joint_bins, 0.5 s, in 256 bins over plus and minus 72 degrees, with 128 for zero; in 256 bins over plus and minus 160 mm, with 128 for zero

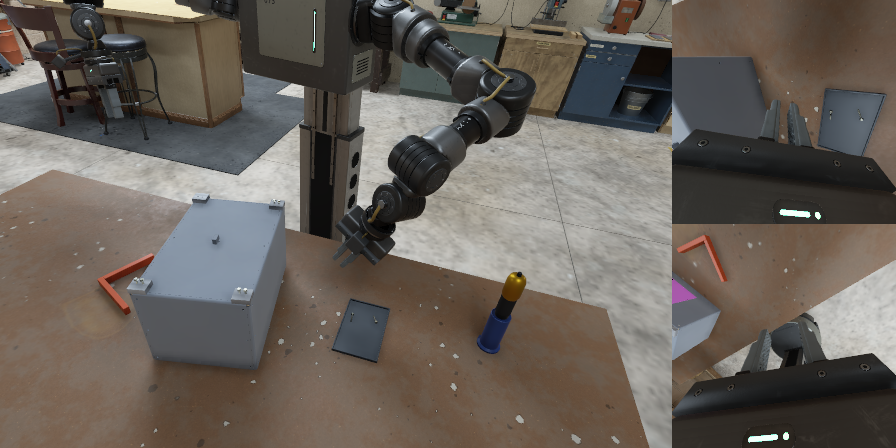R joints 108 59 -110 119 -68 7 -17, 469 -332 284, 11 21 -97, -19 -96 -23, 39. L joints 66 62 -84 89 -61 16 -67, 484 379 127, 1 -49 -87, 5 87 -49, 12. Torso joints 805. Base. Camera 1058 660 678, -72 -38 -58, -50 87 5

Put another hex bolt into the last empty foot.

128 128 128 128 128 128 128 91 136 96 97 55 108 145 150 28 129 128 128 128
